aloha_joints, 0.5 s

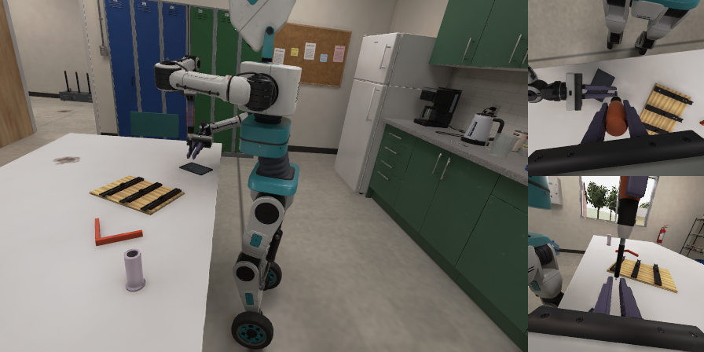R joints 28 43 -52 79 -48 65 -103, 410 -81 98, -9 96 -26, 100 9 0, 16. L joints 92 0 -83 85 91 -98 103, 407 -71 266, 0 1 -100, -31 95 1, 35. Torso joints 409. Base. Camera -106 1123 578, 11 -91 -40, -98 -16 11
[1.608, -0.001, -1.451, 1.481, 1.587, -1.703, 1.794, 0.27, 0.494, 0.755, -0.906, 1.373, -0.829, 1.140, -1.792, 0.12, 0.409, 0.000, 0.000, 0.000]

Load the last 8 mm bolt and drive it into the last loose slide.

[1.605, 0.039, -1.446, 1.516, 1.588, -1.708, 1.790, 0.20, 0.514, 0.781, -0.909, 1.360, -0.819, 1.177, -1.746, 0.11, 0.409, 0.000, 0.000, 0.000]
